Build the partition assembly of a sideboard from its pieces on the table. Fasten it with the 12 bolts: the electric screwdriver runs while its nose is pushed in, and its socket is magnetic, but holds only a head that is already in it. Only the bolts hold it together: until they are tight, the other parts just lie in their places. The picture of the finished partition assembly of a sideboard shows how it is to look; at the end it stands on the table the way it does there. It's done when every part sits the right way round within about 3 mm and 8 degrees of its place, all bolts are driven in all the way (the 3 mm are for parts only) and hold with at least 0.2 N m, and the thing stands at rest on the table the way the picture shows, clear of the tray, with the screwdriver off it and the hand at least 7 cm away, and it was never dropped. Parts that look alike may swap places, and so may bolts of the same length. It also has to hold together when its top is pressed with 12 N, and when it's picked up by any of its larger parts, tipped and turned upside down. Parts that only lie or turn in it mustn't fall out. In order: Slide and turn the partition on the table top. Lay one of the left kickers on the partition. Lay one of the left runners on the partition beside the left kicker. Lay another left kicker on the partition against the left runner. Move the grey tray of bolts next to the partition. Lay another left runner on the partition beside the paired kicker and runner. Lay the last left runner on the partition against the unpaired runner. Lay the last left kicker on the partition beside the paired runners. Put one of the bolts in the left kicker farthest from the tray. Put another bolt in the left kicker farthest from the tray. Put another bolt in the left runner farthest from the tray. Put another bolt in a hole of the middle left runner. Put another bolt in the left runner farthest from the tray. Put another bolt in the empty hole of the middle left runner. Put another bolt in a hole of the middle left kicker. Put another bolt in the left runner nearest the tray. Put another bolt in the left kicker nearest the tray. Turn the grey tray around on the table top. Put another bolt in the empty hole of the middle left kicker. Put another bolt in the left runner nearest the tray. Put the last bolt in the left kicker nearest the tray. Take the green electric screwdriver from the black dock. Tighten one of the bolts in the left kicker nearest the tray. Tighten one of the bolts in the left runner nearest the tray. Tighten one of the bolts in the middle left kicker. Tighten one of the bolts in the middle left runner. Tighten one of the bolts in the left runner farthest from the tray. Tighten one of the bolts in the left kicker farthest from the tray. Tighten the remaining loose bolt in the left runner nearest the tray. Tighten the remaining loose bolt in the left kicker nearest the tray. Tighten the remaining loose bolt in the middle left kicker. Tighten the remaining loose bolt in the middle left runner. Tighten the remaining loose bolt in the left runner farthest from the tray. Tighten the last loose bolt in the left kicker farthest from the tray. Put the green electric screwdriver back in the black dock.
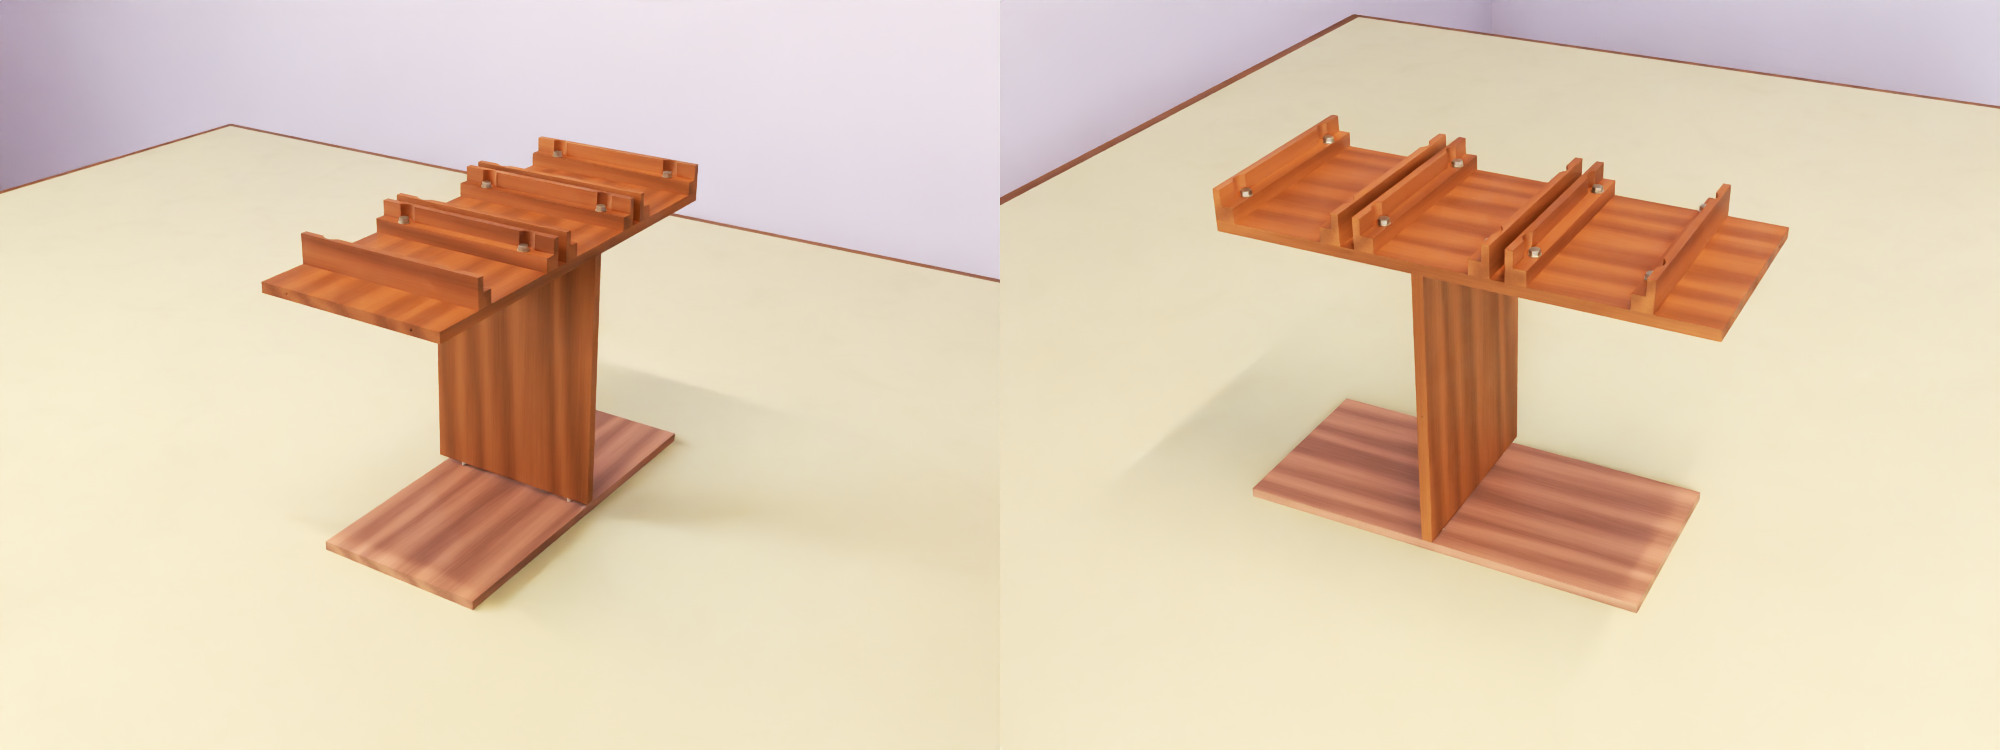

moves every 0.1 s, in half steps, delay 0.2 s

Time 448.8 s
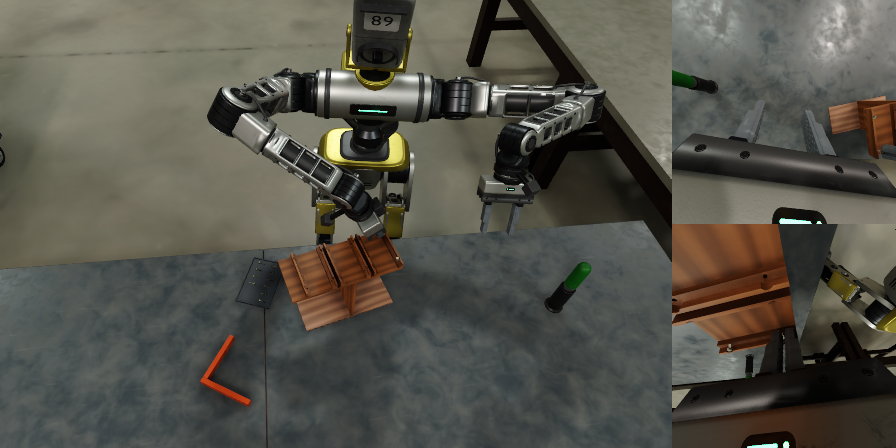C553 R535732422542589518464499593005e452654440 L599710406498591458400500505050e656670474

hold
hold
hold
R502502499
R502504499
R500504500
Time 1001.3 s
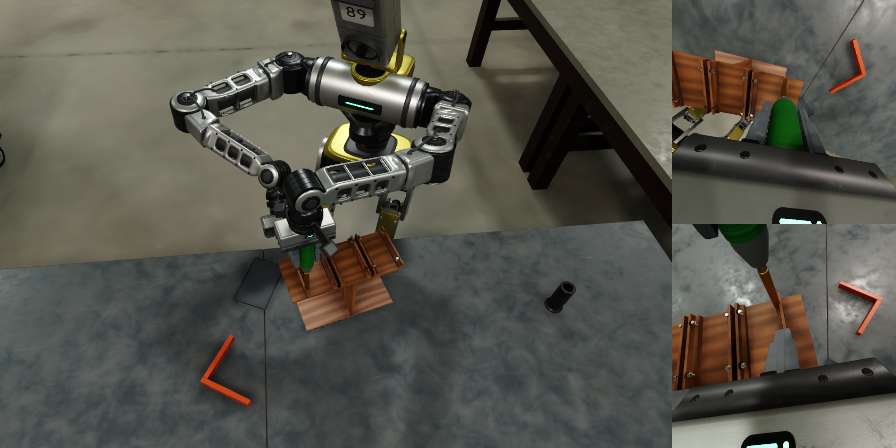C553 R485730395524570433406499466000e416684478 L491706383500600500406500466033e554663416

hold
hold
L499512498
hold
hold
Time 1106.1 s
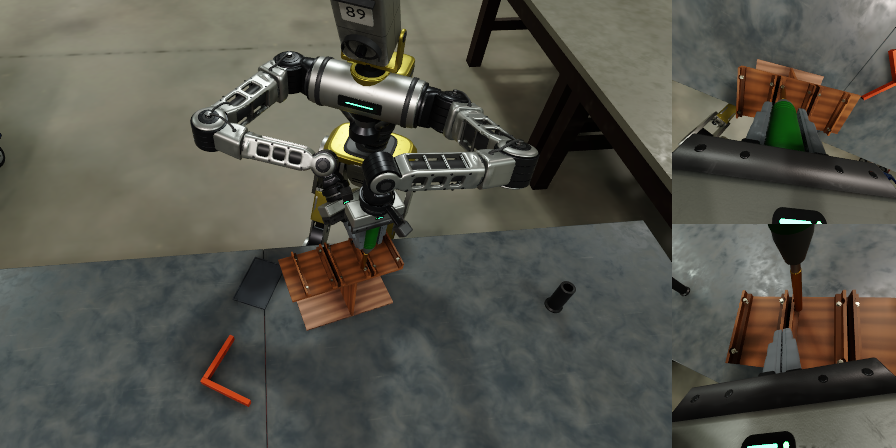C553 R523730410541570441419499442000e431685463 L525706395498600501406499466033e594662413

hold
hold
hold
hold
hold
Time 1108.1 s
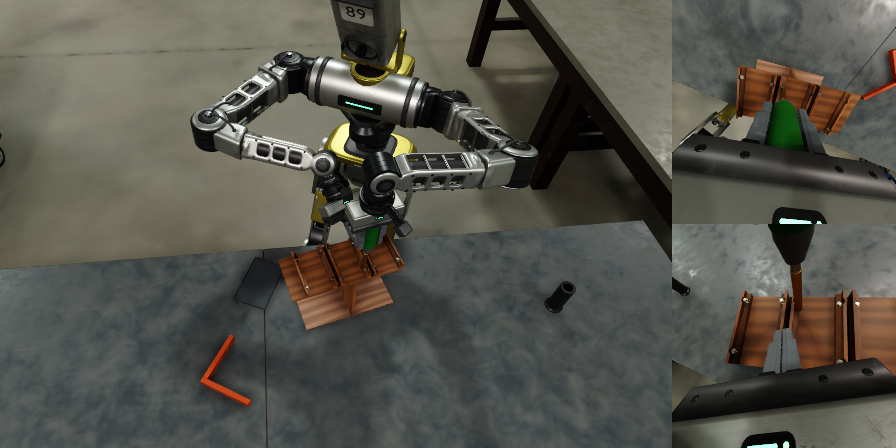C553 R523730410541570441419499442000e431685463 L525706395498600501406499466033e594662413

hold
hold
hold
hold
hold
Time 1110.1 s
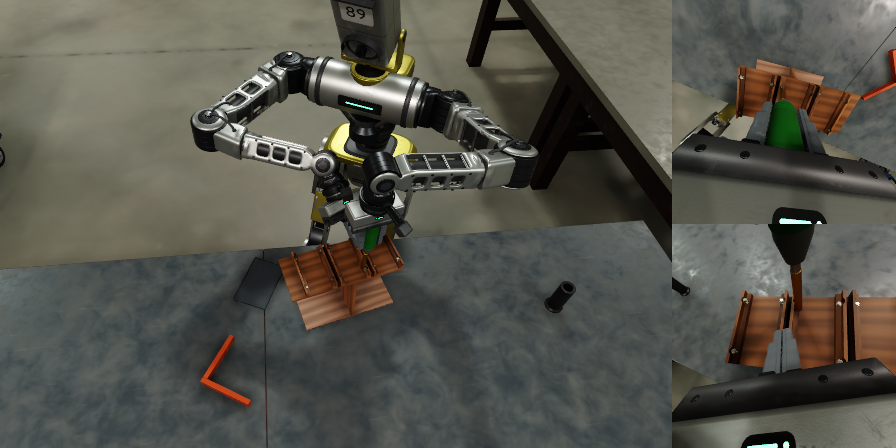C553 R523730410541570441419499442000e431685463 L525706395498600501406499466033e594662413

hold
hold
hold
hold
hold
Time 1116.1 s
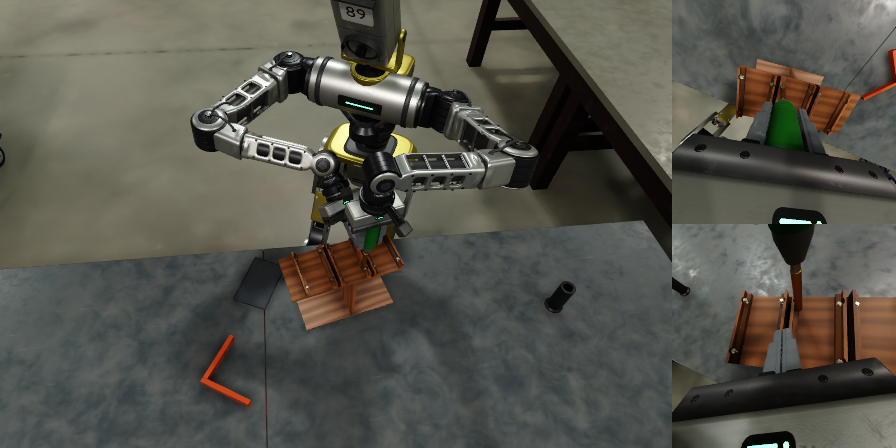C553 R523730410541569441419499442000e431685463 L525706395498600501406499466033e594662413

L501504497
hold
L499502498
L499500498
L499496498
L499492498
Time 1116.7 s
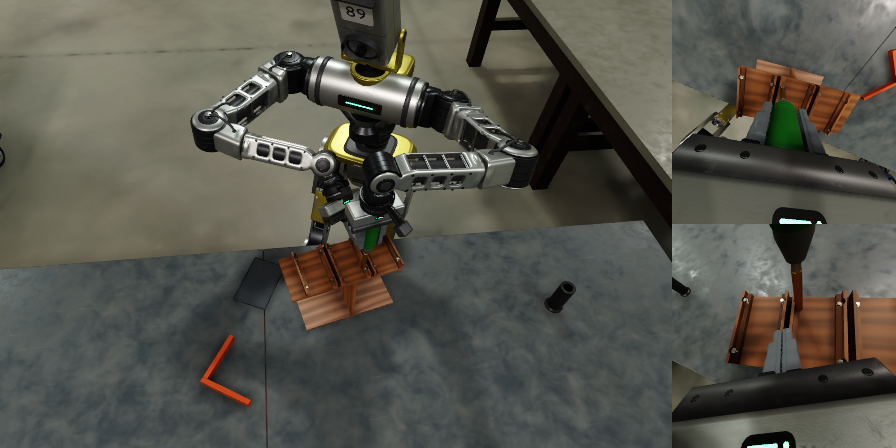C553 R523730410542569441419499442000e431686464 L525706395498600501406499466033e594662413

L500486500
L500480500
L500478500
L500476500
L501468497
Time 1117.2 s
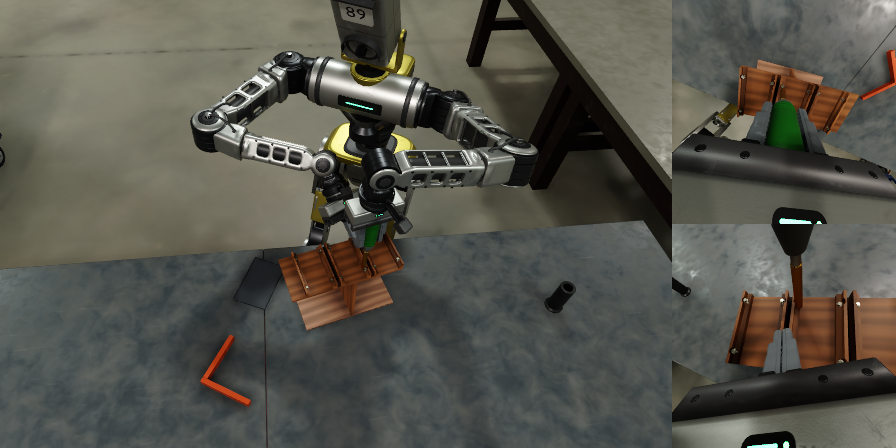C553 R523730410542569441419499442000e431686464 L525703395499600500406499466033e594661413

L505466491
L510472478
L513482467
L514488460
L513494461
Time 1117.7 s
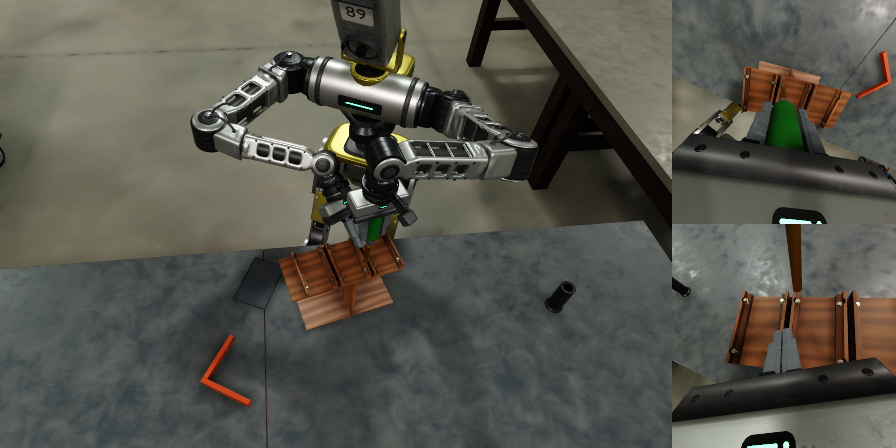C553 R523730410542569441419499442000e431686464 L526696393499600500406499466033e593658414

L509498467
L508498479
L504498489
hold
L500500500
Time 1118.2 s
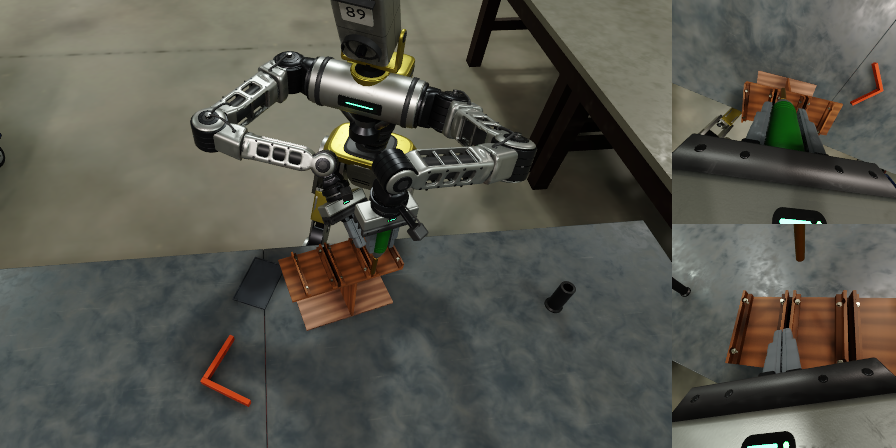C553 R523730410542569441419499442000e431686464 L529694384499600500406499466033e592658414

hold
hold
hold
hold
hold
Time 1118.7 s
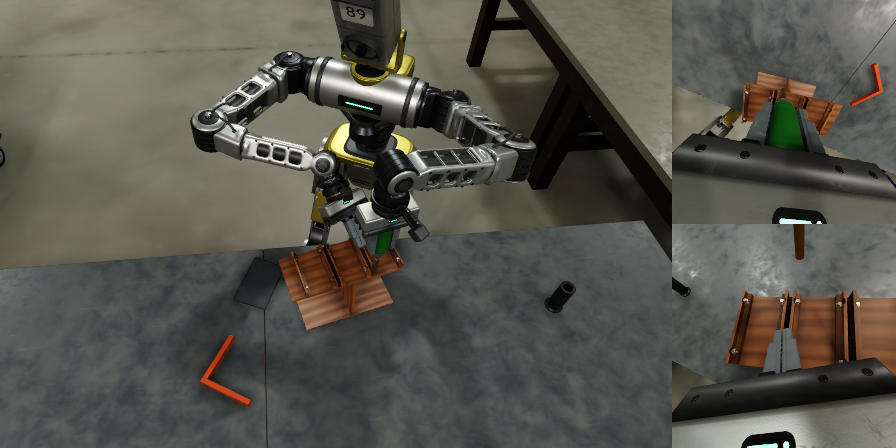C553 R523730410542569441419499442000e431686464 L529694384499600500406499466033e592658414

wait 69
L498500505
L496500515497500499500
L490500531496500497500
L484498545494500496500
L483500543494500496500
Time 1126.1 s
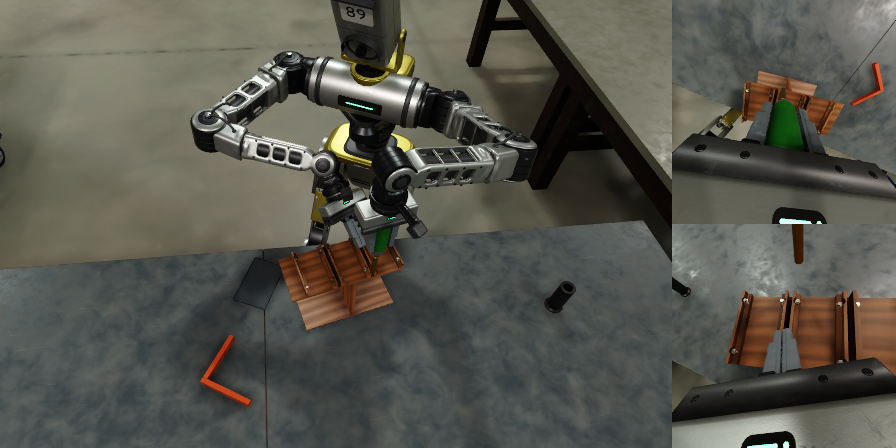C553 R523730410542569441419499442000e431686464 L528695386499600499406499466033e593658414

L488500532496500497500
L494500516
L498500505
hold
hold
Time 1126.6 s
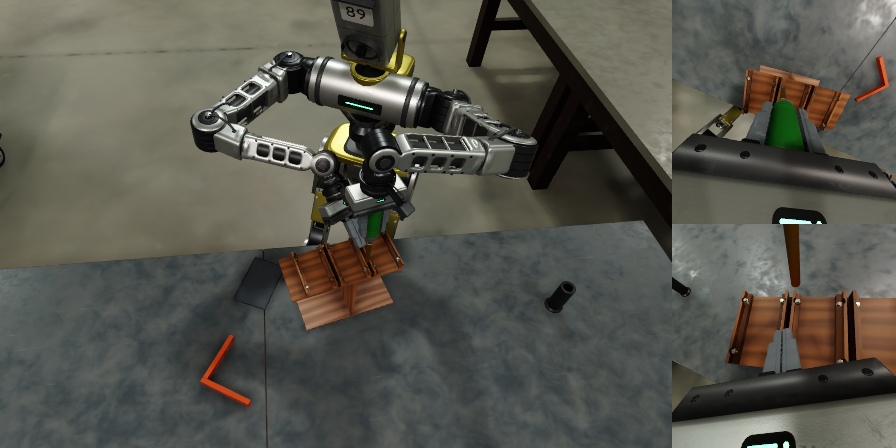C553 R523730410542569441419499442000e431686464 L525695395502600495406500466033e592657414

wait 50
L500504500
L499510498
L499518498
L499524498
L499520498
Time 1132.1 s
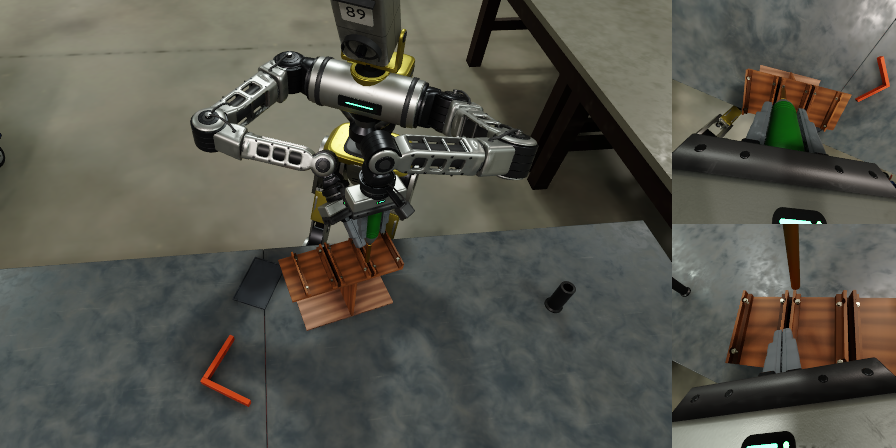C553 R523730410542569441419499442000e431686464 L525696395502600496406500466033e592657414

L499512498
L497508499
L500506500
L500504500
hold
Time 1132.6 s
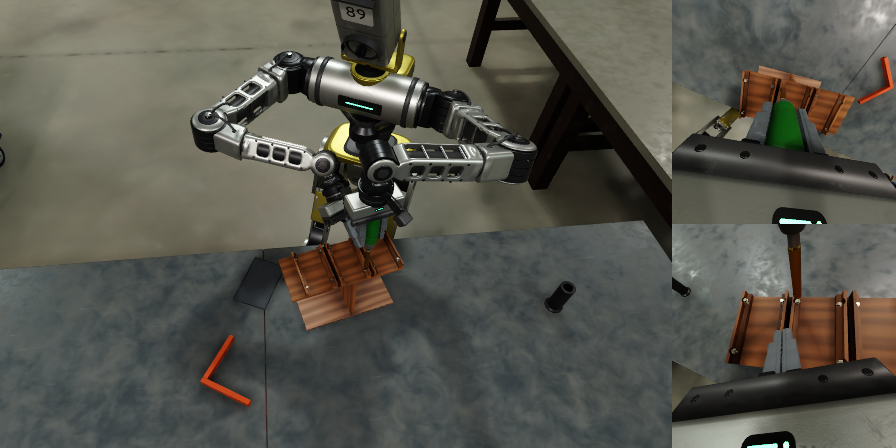C553 R523730410542569441419499442000e431686464 L525701394502600496406500466033e593659413

L500500500
hold
hold
hold
hold
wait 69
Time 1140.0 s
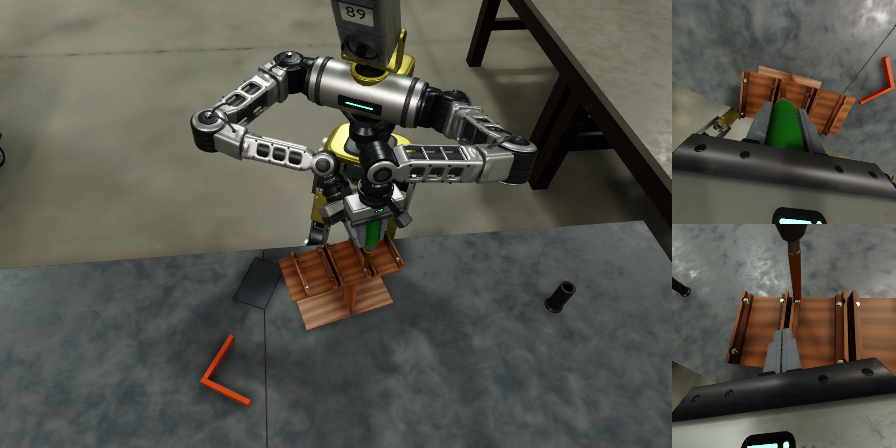C553 R523730410542569441419499442000e431686464 L525702394502600496406500466033e593660413

hold
L499500498
L499504498
L499506498
L500506500
L500504500
L501504502
L501504502
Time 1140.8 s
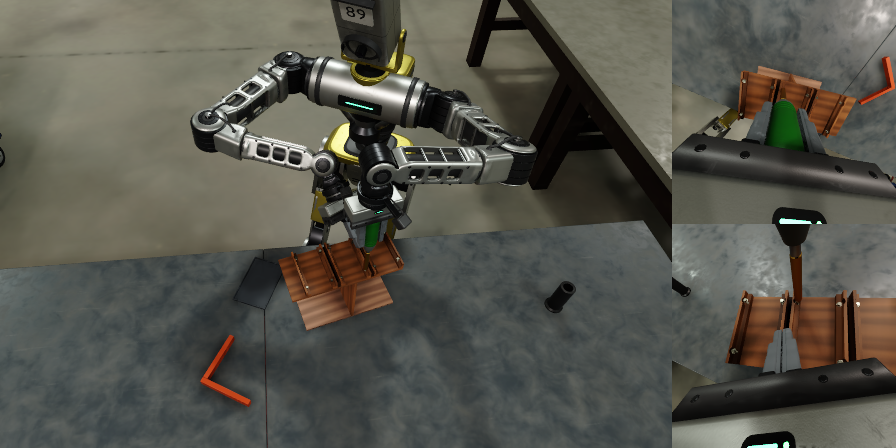C553 R523730410542569441419499442000e431686464 L525703394502600496406500466033e593660413

L498504501
hold
L497500499
hold
L499502498
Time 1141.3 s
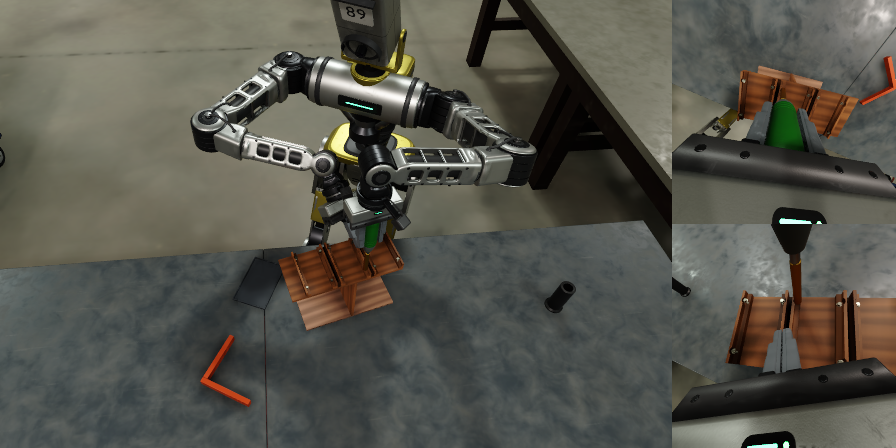C553 R523730410542569441419499442000e431686464 L525704395502600496406500466033e593661413

hold
L499504498
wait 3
L499506498
hold
L499506498
hold
L499506498
hold
hold
L499508498
hold
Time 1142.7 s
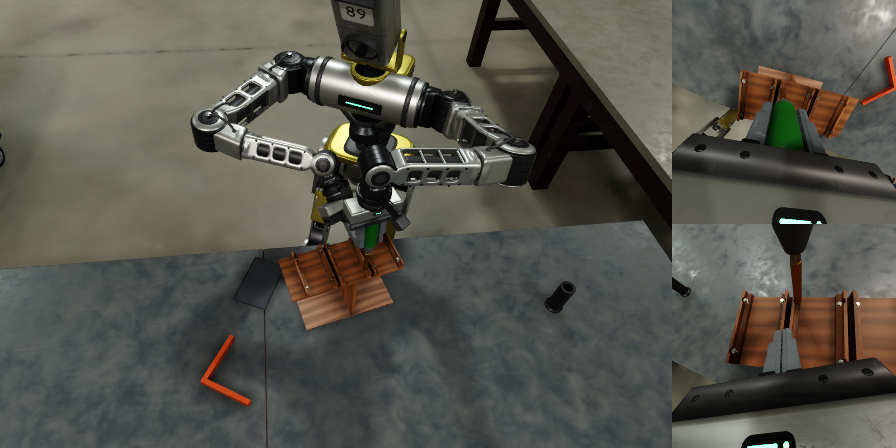C553 R523730410542569441419499442000e431686464 L525704395502600496406501466033e593661413

hold
L499508498
L499510498
hold
L497508499
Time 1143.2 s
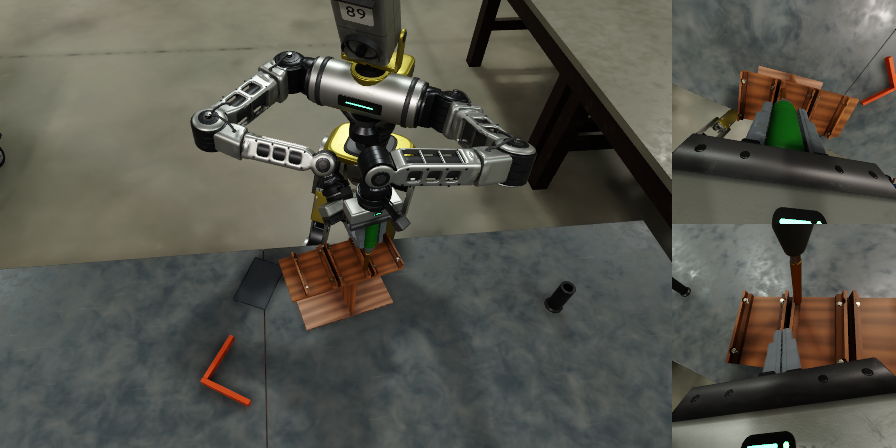C553 R523730410542569441419499442000e431686464 L525705395502600496406501466033e593661413

L497508499
hold
hold
hold
hold
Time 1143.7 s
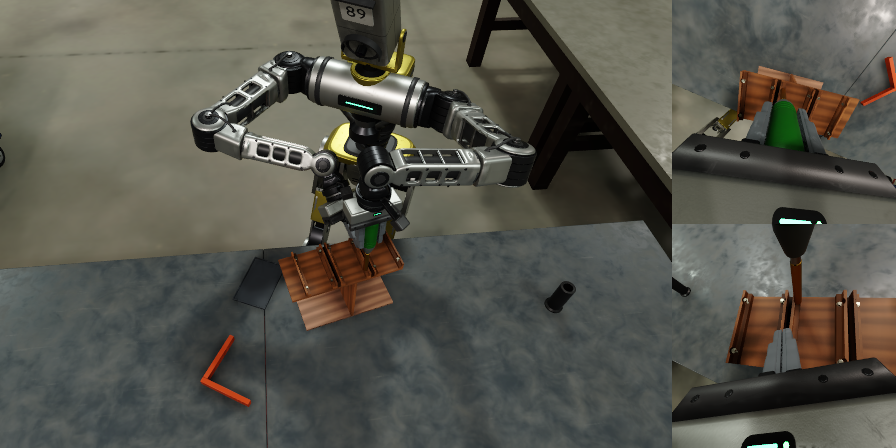C553 R523730410542569441419499442000e431686464 L525705395503600495406501465033e593661413

hold
L499508498
hold
L499510498
hold
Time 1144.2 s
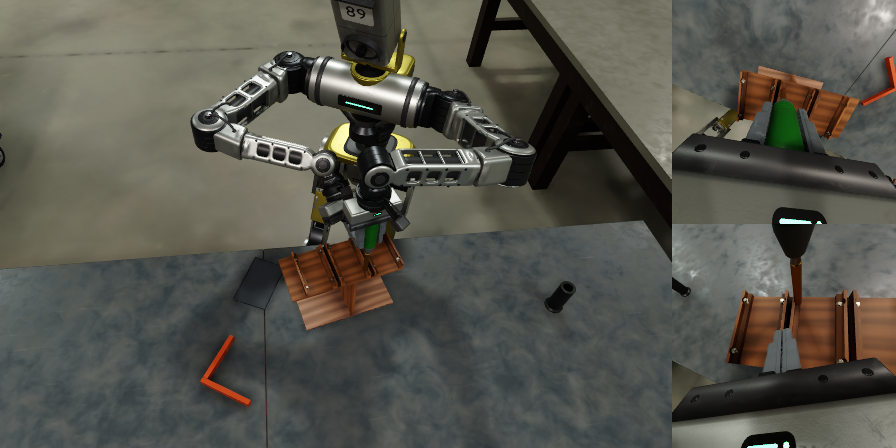C553 R523730410542569441419499442000e431686464 L525705395503600495406501465033e593661413

hold
L498508496
hold
hold
hold
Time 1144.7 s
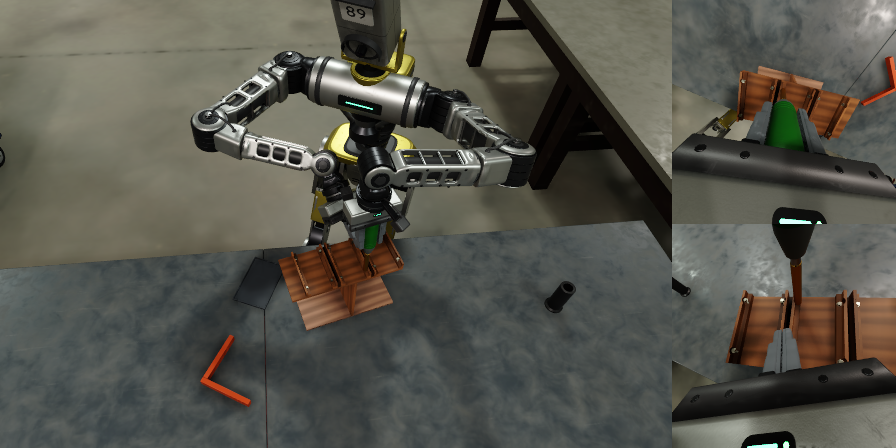C553 R523730410542569441419499442000e431686464 L525705395502600496406501466033e593661413

hold
hold
hold
hold
hold
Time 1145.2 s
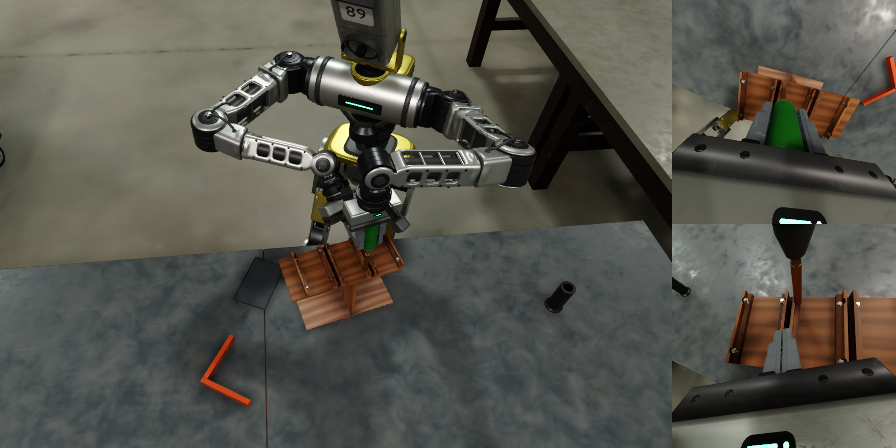C553 R523730410542569441419499442000e431686464 L525705395503600496406501466033e593661413

hold
hold
L499506498
hold
hold
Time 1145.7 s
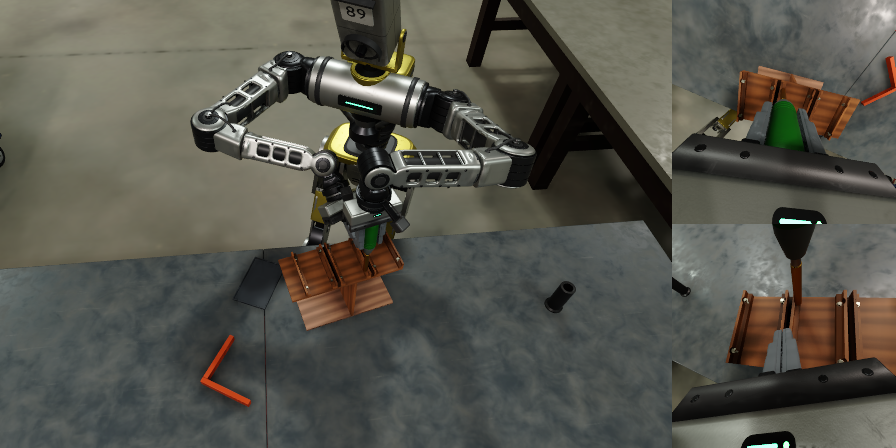C553 R523730410542569441419499442000e431686464 L525705395503600496406501466033e593661413

hold
hold
hold
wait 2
L499508498
L501508497
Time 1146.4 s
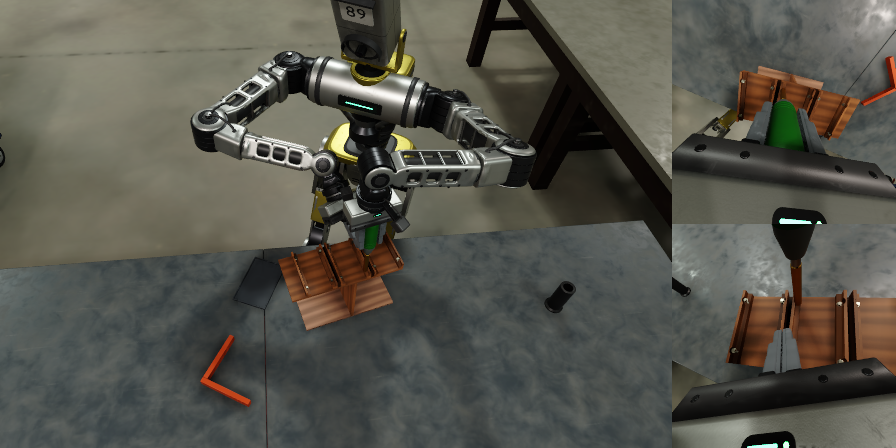C553 R523730410542569441419499442000e431686464 L525705395502600496406501466033e593661413

L501508497
L501508497
hold
L501508497
hold
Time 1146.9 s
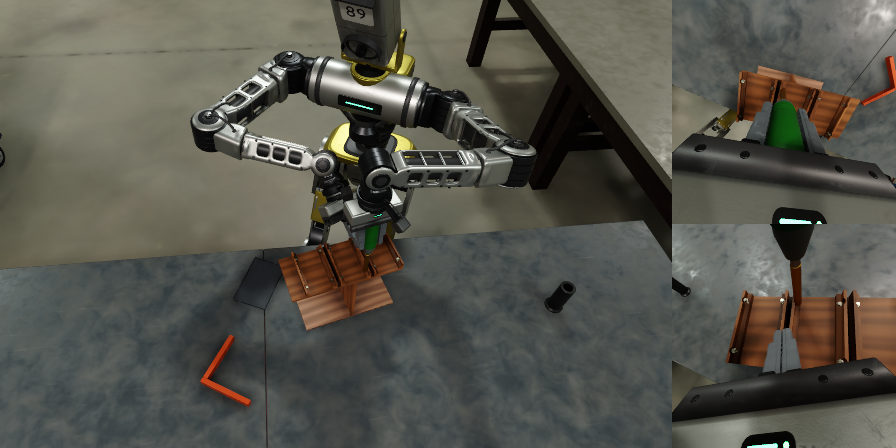C553 R523730410542569441419499442000e431686464 L525706395502600496406500466033e593662413

hold
L499510498
hold
hold
L501510497
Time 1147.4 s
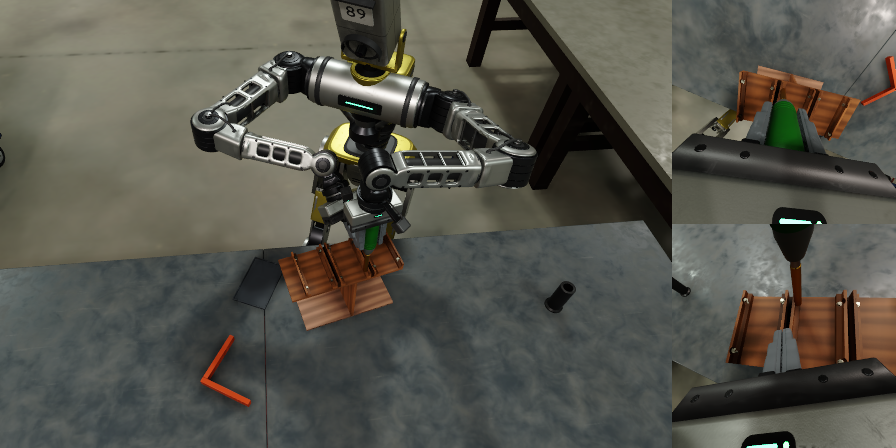C553 R523730410542569441419499442000e431686464 L525706395502600496406500466033e593662413

hold
hold
hold
L502510499
hold
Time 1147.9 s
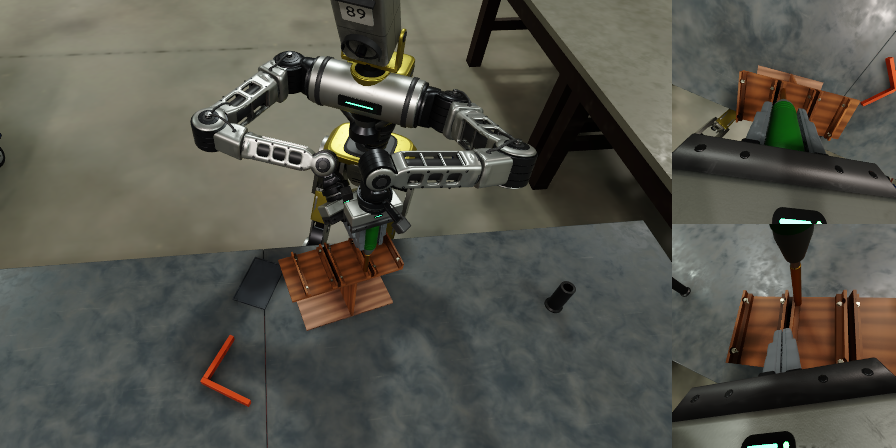C553 R523730410542569441419499442000e431686464 L525706395502600496406500465033e593662413

hold
L499510498
hold
L501512497
hold
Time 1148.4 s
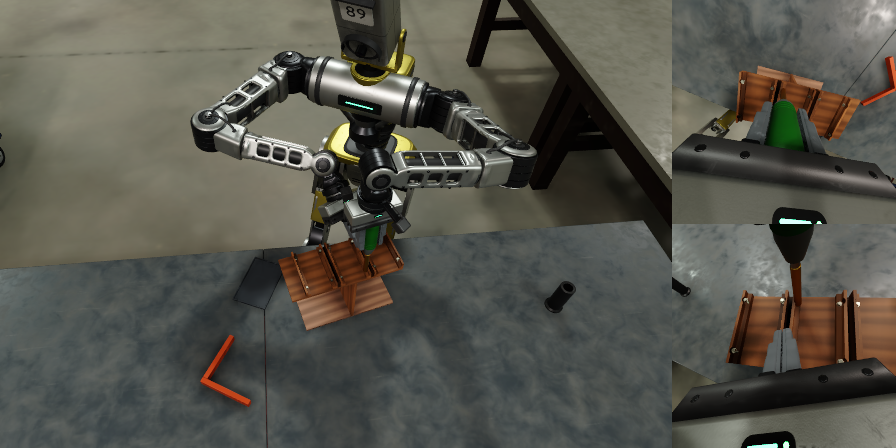C553 R523730410542569441419499442000e431686464 L525706395502600495406500465033e594662413

L501510497
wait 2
L501512497
hold
L499512498
hold
R499510498
hold
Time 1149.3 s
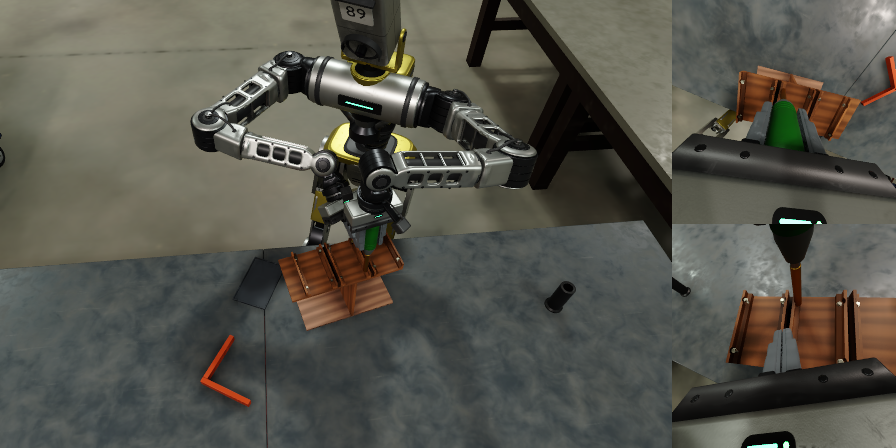C553 R523730410542569441419499442000e431686464 L525706395502600496406500466033e594662413

L502514499
hold
L499516498
hold
hold
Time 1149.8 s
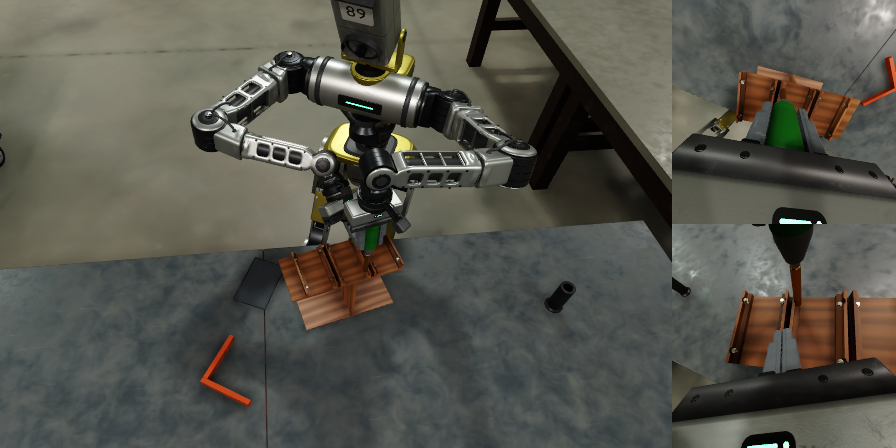C553 R523730410542569441419499442000e431686464 L525706395502600495406500465033e594662413

hold
hold
hold
hold
hold
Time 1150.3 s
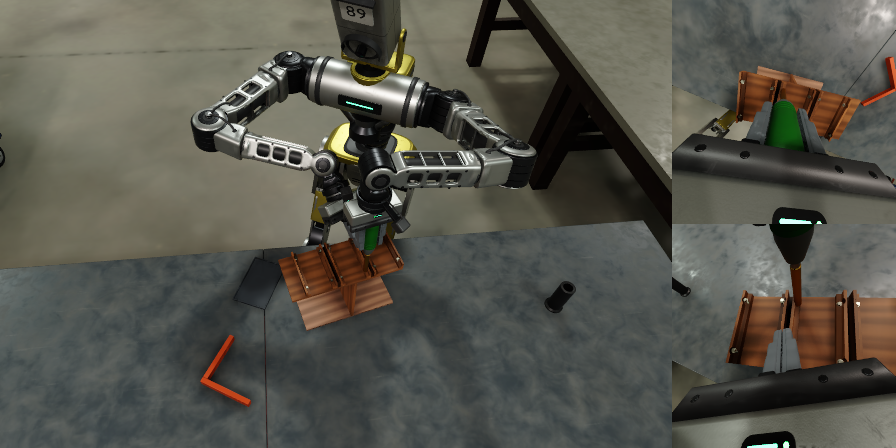C553 R523730410542569441419499442000e431686464 L525706395502600495406500465033e593662413

hold
hold
hold
hold
hold
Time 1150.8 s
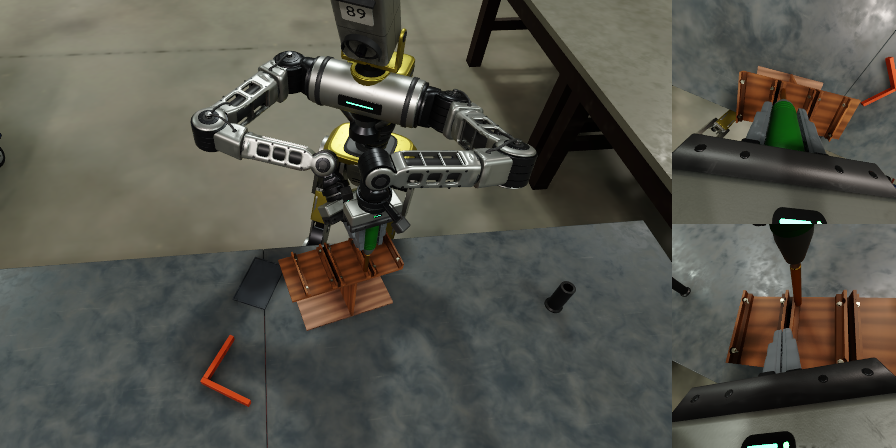C553 R523730410542569441419499442000e431686464 L525706395502600495406500465033e593662413

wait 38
L501508497
L501496497
L501476497
L500460496
L509450500e502472510
L520456506
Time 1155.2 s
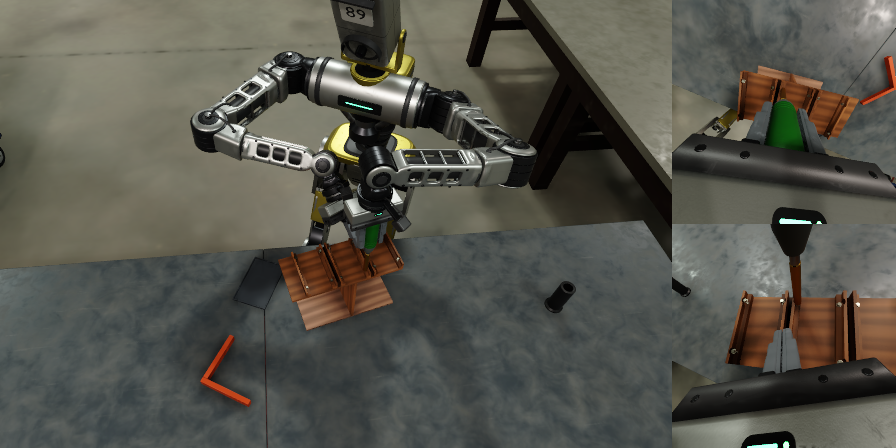C553 R523730410542569441419499442000e431686464 L525703394502600496406500466033e593661413

L528472509
L527490510
L517498508
hold
hold
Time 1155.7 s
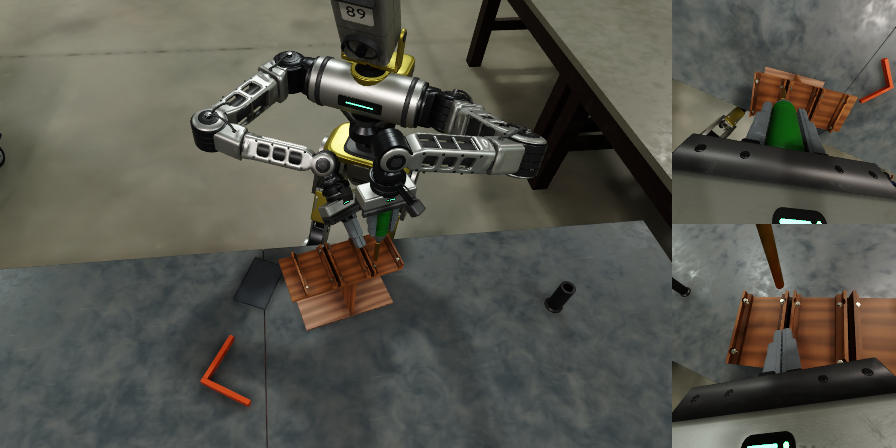C553 R523730410542569441419499442000e431686464 L531696396502600495406500466033e597657415

hold
hold
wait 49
L500504500
L500510500
L501518497
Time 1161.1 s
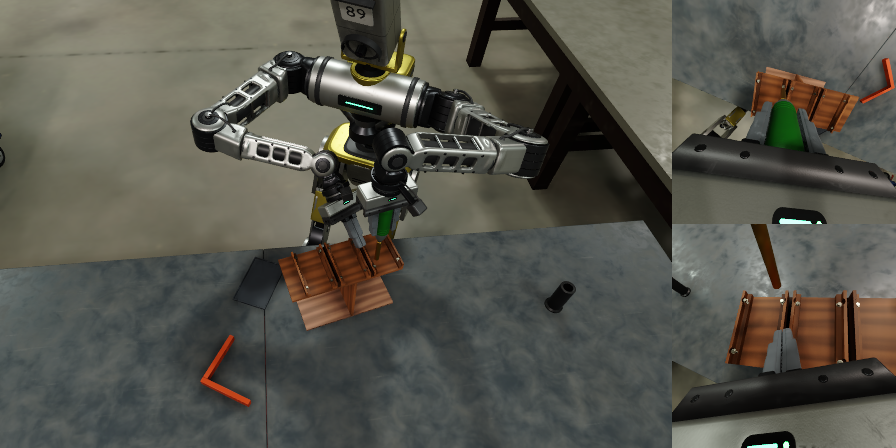C553 R523730410542569441419499442000e431686464 L531696396502600496406500466033e598657415

L502524499
L500520500
L498510501
L498506501
L500506500
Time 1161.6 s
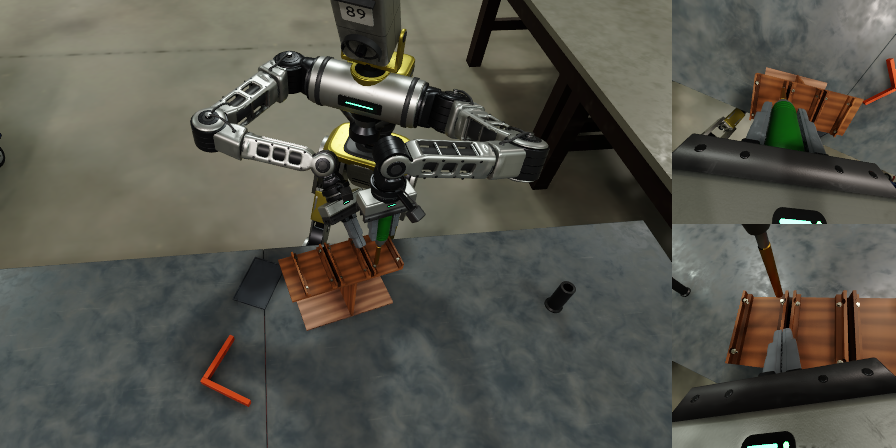C553 R523730410542569441419499442000e431686464 L531700396502600496406500466033e599659415

L501506497
hold
hold
hold
hold
